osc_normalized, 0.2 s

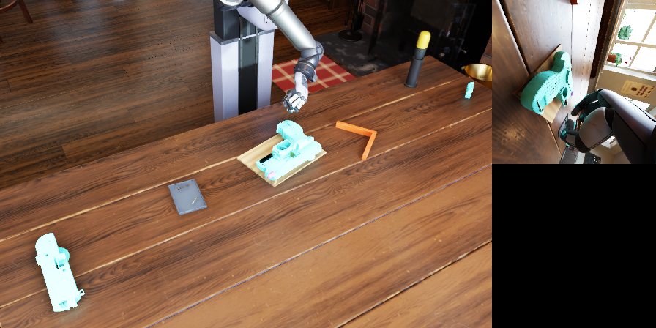R 492 -199 99, -17 -73 -67, 98 -22 -1, 3, tips 15 28 90, 15 51 91, 5 36 62, -8 34 55. Base. Camera 1406 -883 884, -64 38 -67, 51 86 1

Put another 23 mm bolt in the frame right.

[-0.005, -0.029, -0.014, 0.157, -0.028, 0.017, 0.94, 0.000, -0.011, 0.008, 0.000, 0.011, 0.009, 0.000, 0.003, 0.007, 0.000, 0.001, 0.008, 0.000, 0.000, 0.000]
